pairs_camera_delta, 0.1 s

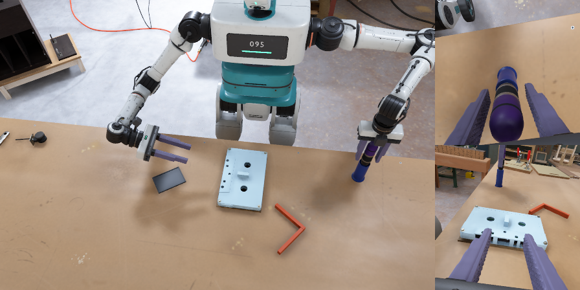R -115 31 1322, 95 29 14, -15 79 -59, 50. L 530 43 1286, 5 60 80, 98 11 -15, 56. Base. Camera 1210, -5 -60 -80

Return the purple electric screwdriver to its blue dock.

R: position x=+0 y=+0 z=+0 | L: position x=-2 y=-12 z=-17 | base forward=+0 left=+0 turn_left=+0.0
